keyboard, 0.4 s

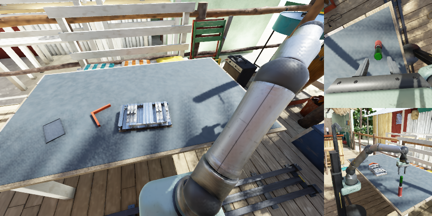R 543 369 511, 0 100 1, -9 1 -100, 52. Base. Camera 630, 0 74 67, 100 0 0

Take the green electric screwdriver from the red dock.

> d1 f40 e1
